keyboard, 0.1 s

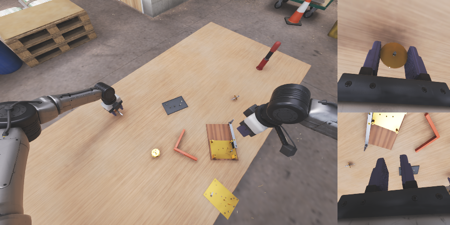R 277 437 186, -6 100 5, -86 -2 -51, 24. L -314 683 413, 2 100 -1, 59 0 80, 44. Base. Head 8 60. Camera 729, 0 87 50, 100 0 0

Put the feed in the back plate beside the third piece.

R> a13 w2 i3 q4 j2 z6 L> d8 r19 s4 k1 q1 l1 x7
